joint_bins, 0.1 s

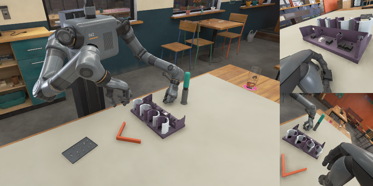R joints 27 45 2 109 82 -100 -34, 540 -261 294, 0 1 -100, 34 94 1, 23, tips 17 27 123, 25 66 125, 6 66 125, -13 40 67. L joints -1 37 -9 99 74 -72 -28, 442 244 0, -32 -29 -90, -72 69 4, 7, tips 16 -30 107, 25 -63 108, 6 -45 63, -14 -43 56. Torso joints 683. Base. Camera 1042 -695 731, -57 64 -51, 75 66 -1

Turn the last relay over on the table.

128 128 128 128 128 128 128 62 128 128 128 128 128 128 128 128 128 128 128 128 128 128 128 128 128 128 128 20 128 130 128 128 126 128 128 128 128 128 128 128 128 128 128 128
